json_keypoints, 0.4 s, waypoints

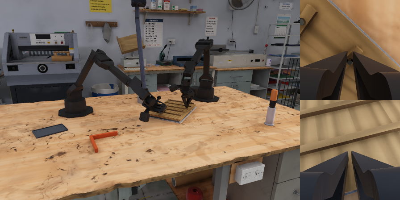R 330 -5 796, -37 65 -67, 87 50 0, 4. L 291 178 804, -1 1 -100, 99 -15 -1, 6. Camera 1417 -471 1230, -90 33 -29, 34 94 1
{"right": {"points": [374.0, -82.1, 876.6, 319.6, -10.5, 796.3, 340.1, 1.2, 796.3]}, "left": {"points": [292.3, 176.2, 924.0, 304.3, 175.7, 803.8, 278.4, 179.7, 804.1]}}

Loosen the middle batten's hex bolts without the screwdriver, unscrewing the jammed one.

{"right": {"points": [374.0, -82.2, 876.6, 319.6, -10.6, 796.3, 340.1, 1.1, 796.3]}, "left": {"points": [290.3, 175.1, 923.8, 297.7, 183.3, 803.8, 281.0, 170.2, 803.8]}}
